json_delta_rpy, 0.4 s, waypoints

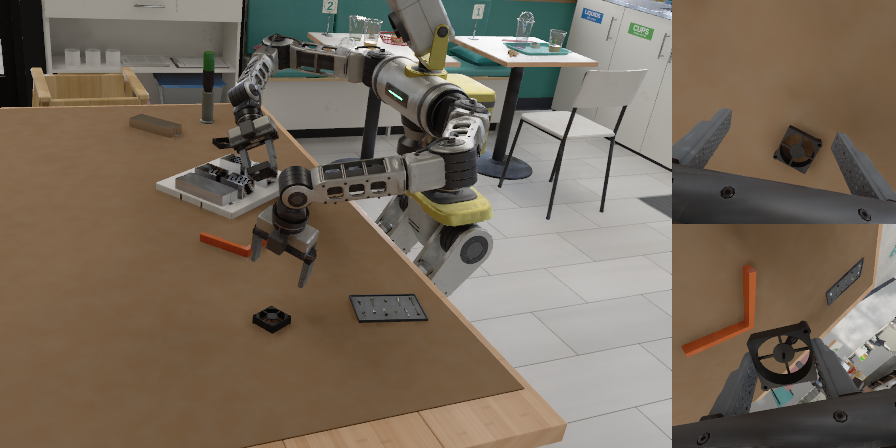R 432 -18 158, -2 79 -62, -80 35 48, 52. L 501 336 99, -1 -29 -96, -66 72 -21, 100. Base. Camera 938 1499 818, -38 -81 -44, -92 38 11

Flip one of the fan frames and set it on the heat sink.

{"right": {"position": {"x": 2.6, "y": -66.2, "z": -20.4}, "rotation": {"roll": -22.8, "pitch": -14.5, "yaw": 24.5}, "grip": 0.38}, "left": {"position": {"x": 15.5, "y": 38.7, "z": -20.1}, "rotation": {"roll": 16.2, "pitch": -0.8, "yaw": -11.0}}, "base": {"forward": -0.1, "left": 0.0, "turn_left": 0.0}}
